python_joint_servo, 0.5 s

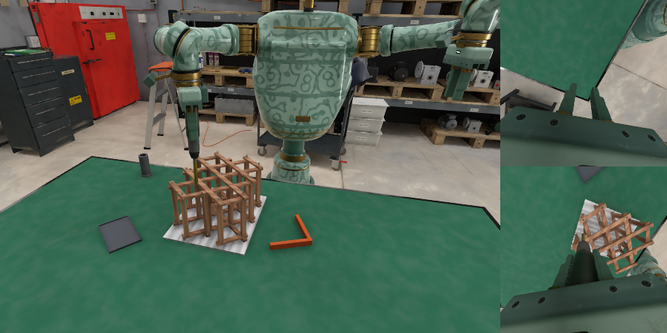R joints 97 48 -91 71 -124 113 -120, 548 -364 359, -1 2 -100, -96 -28 0, 34. L joints 109 58 -90 96 145 -127 -8, 466 335 446, 0 0 -100, -100 5 0, 26. Torso joints 420. Base. Camera 1241 -232 628, -88 2 -47, 2 100 2
right.servo_j([1.700, 0.841, -1.591, 1.246, -2.158, 1.968, -2.092])
right.gripper.move(0.034)
left.servo_j([1.904, 1.007, -1.576, 1.672, 2.525, -2.219, -0.144])
left.gripper.move(0.026)
torso.move(0.420)
base.move(0.000, 0.000, 0.000)

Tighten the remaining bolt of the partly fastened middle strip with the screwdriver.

right.servo_j([1.673, 0.640, -1.587, 1.066, -2.152, 1.940, -2.057])
right.gripper.move(0.024)
left.servo_j([1.904, 1.008, -1.576, 1.674, 2.525, -2.218, -0.144])
